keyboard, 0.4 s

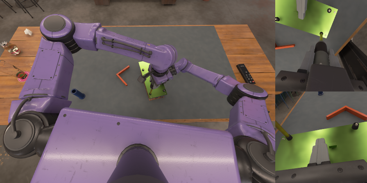R 117 639 346, -85 48 -21, -24 0 97, 0. L 89 490 238, -1 100 0, 37 0 -93, 33. Base. Camera 727, 0 93 36, 100 0 0

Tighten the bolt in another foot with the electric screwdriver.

L> r5 s1 x10
